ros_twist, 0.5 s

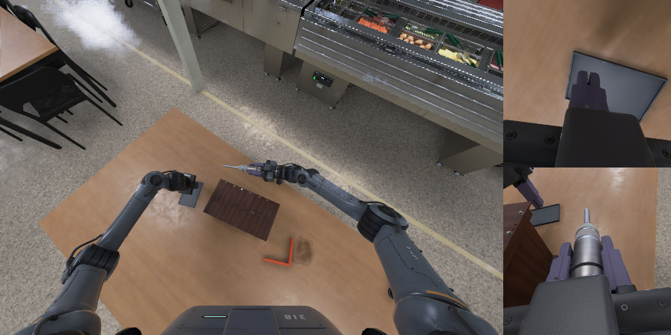R 527 0 152, 25 91 -32, 96 -26 0, 34. L 462 298 76, 20 -7 -98, -96 18 -21, 2. Base. Head 0 68. Camera 217 0 937, 38 0 -93, 0 -100 0

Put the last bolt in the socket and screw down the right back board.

right_twist: {linear: {x: 0.000, y: 0.000, z: 0.000}, angular: {x: 0.00, y: 0.00, z: 0.00}}
right_gripper: {position: 0.000}
left_twist: {linear: {x: 0.055, y: -0.019, z: 0.015}, angular: {x: -0.07, y: -0.15, z: 0.66}}
left_gripper: {position: 0.000}
cmd_vel: {linear: {x: 0.000, y: 0.000}, angular: {z: 0.000}}
head: {pan: 0.00, tilt: 0.00}
